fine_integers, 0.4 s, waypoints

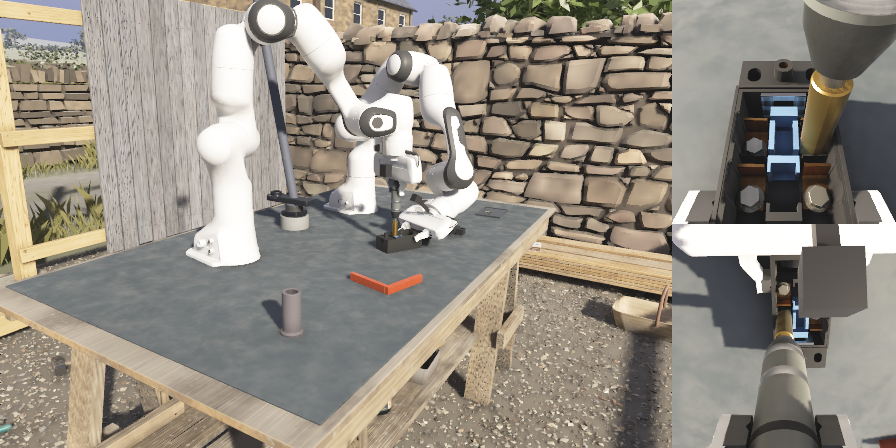R 388 5 182, 2 1 -100, 89 -46 1, 31. L 426 36 39, -41 -80 -44, -89 45 0, 61. Camera 1057 -1378 490, -52 81 -27, 84 54 2
38830,484,18174,26842,16289,273,3052,42636,3599,3931,11008,-17832,6842,6051

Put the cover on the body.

38756,178,23434,26835,16280,313,0,42634,3600,4030,10994,-17843,6860,5050
